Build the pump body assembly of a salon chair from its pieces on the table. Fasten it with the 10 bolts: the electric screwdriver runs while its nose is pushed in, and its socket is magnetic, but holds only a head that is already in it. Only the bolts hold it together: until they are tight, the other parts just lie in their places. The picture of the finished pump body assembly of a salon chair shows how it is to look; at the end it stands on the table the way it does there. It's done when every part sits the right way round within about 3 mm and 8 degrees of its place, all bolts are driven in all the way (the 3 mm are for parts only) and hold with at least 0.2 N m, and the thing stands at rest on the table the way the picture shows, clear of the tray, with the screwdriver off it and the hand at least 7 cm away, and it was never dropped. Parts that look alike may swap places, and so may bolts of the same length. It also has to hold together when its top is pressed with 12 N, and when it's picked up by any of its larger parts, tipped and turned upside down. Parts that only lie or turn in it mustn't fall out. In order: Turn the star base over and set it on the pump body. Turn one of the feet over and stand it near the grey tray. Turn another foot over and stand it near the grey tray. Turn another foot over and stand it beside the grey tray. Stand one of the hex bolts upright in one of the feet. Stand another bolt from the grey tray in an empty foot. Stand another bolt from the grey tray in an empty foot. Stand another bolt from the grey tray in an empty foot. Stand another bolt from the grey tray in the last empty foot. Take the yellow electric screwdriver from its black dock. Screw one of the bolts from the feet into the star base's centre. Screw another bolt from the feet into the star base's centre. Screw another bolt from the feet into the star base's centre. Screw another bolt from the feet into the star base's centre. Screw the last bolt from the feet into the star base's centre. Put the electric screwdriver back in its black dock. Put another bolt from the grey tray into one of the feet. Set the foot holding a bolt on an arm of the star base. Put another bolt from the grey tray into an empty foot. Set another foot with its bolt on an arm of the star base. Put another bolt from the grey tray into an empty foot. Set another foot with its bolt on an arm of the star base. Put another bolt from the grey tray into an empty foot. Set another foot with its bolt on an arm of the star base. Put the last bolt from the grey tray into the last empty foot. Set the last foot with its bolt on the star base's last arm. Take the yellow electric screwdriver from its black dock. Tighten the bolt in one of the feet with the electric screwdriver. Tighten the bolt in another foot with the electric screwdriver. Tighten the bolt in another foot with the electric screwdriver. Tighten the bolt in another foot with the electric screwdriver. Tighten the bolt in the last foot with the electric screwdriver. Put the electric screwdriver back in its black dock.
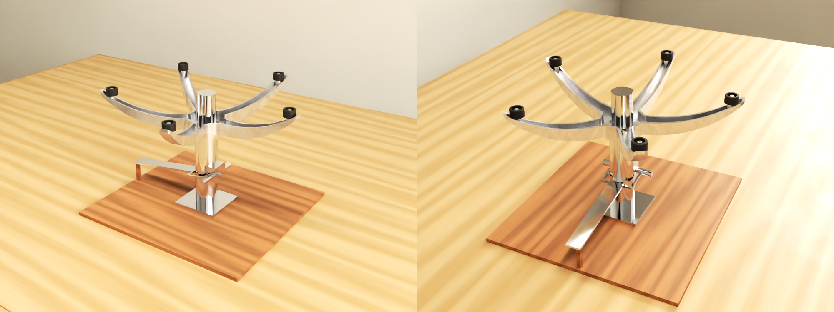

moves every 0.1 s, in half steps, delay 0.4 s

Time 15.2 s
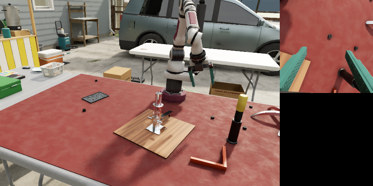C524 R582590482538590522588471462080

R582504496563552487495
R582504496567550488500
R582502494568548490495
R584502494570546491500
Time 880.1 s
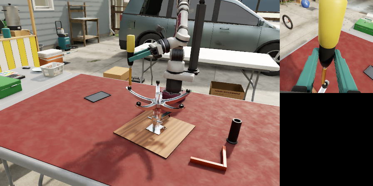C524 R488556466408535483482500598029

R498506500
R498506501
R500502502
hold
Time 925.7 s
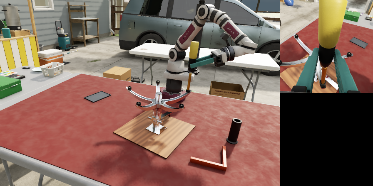C524 R556561464406535501501499600029

R500504500
hold
hold
R498504500
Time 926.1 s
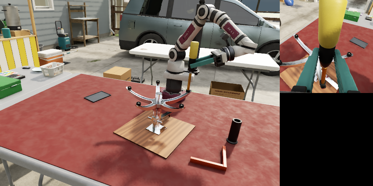C524 R556561464406535501501499600029

hold
hold
hold
R500504500
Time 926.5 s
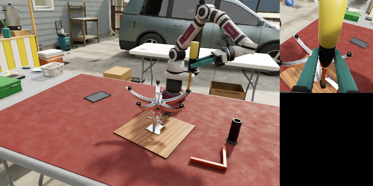C524 R556561464406535501501499600029

hold
hold
R498504500
hold
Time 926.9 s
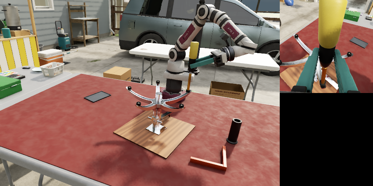C524 R556561464406535501501499600029

hold
hold
hold
R500504500
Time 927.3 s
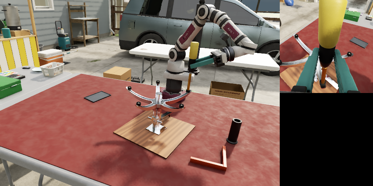C524 R556561464406535501501499600029

hold
hold
R498504500
hold
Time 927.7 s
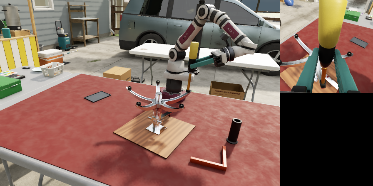C524 R556561464406535501501500600029

hold
hold
R500504498
hold
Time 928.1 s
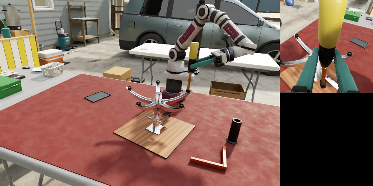C524 R556561464406535501501499600029

hold
R498504500
hold
hold
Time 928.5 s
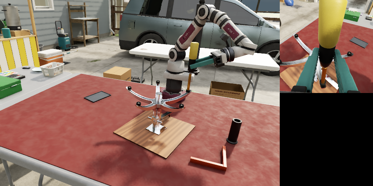C524 R556561464406535501501499600029

hold
hold
hold
hold
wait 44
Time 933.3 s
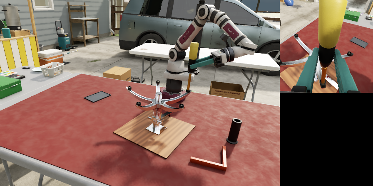C524 R556562464406535501501499600029

hold
R500502500
R500498500
R500494500
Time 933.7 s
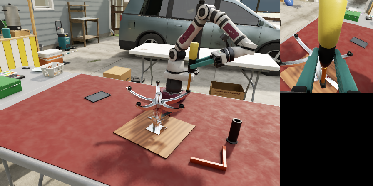C524 R556562464406535501501499600029

R499490498
R500484498
R500476498
R507474498
R512476493
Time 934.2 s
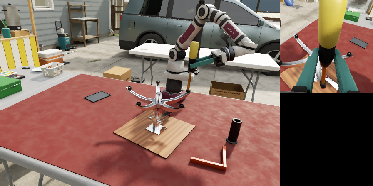C524 R556561464406535501501500600029

R526490486500496502500
R539504477500492502500
R555516469500484500500
R568526459500476500500
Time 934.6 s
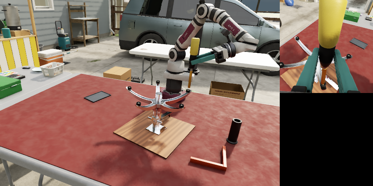C524 R556557464406535501501500600029

R582534453500468500500
R592536447500464500500
R596536446500460500500
R597536444499460498500
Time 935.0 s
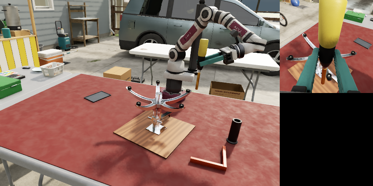C524 R566558458406535494494500600029

R594534445499462498500
R592530447499462498500
R582528455500468500500
R567528463500478500500
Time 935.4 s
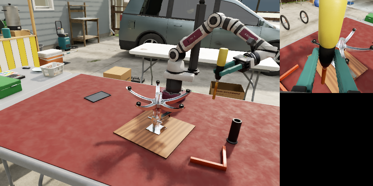C524 R585565448410534472469499595029

R546534474498486500500
R529538485
R514534493
R505528497
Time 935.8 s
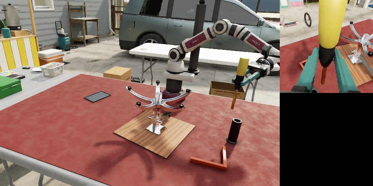C524 R602571438419535452449499586029

R500516498
hold
hold
hold
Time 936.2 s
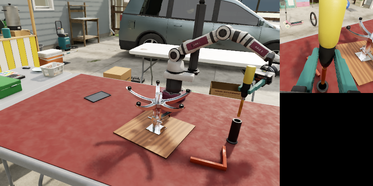C524 R608579435421534449445500584029

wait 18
R500502500
R500512502502500500500
R500524502
R500538500
R500550500
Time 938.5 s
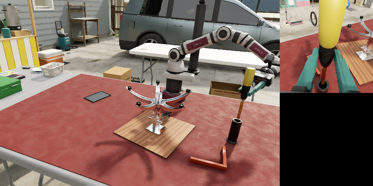C524 R608580435422535449445500584029

R500554500
R500554500
R500554500
R500552500
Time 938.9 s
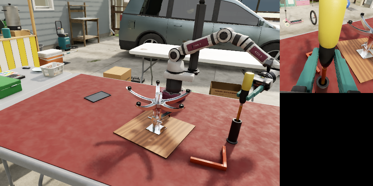C524 R608586435421535449445500584029

R500550500
R500546502
R500536500
R502524500
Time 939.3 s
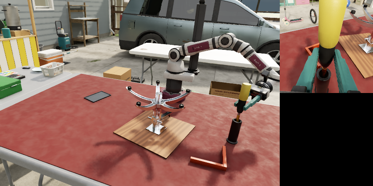C524 R607598435421535449445500584029

R500516500
R500510500
R500506500
R502504500
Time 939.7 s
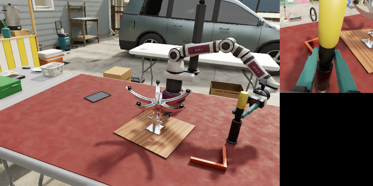C524 R607606435421535449445499584029

hold
hold
hold
hold
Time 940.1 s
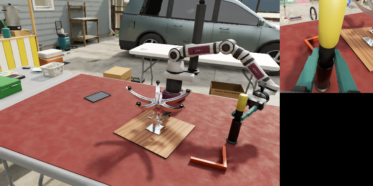C524 R607609435422535449445500584029

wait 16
R500500502500500500523
hold
hold
hold
hold
hold
hold
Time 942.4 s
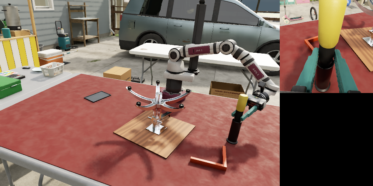C524 R607609435422535449445500584036

R506500501
R511500507
R519500513
R525500517
R527498517
R525496517
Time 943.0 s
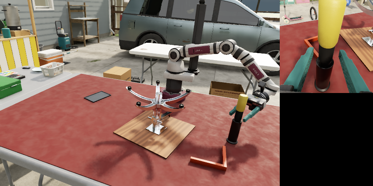C524 R608609436421535449445500584052

R530490520
R533484523
R525472517
R512466509
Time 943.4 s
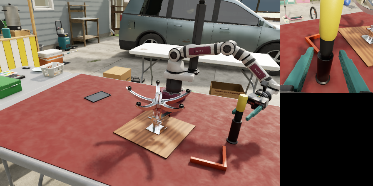C524 R612609439421535449445500584052

R502468500
R497474497
R497486497
hold
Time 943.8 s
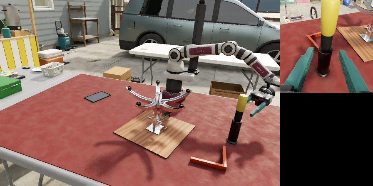C524 R618606442422535449445500584052

R500500500500500500500
hold
hold
hold
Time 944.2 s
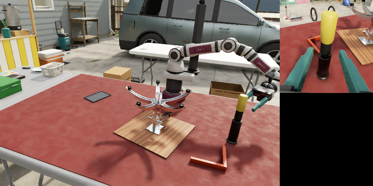C524 R618600443422535449445500584052

hold
hold
hold
hold
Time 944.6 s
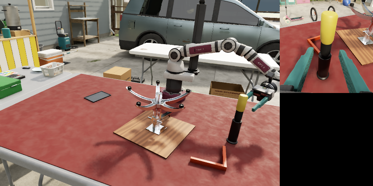C524 R618600443422535449445500584052

hold
hold
hold
hold
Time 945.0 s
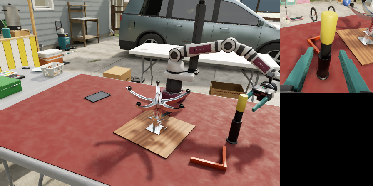C524 R618600443422535449445500584052

done
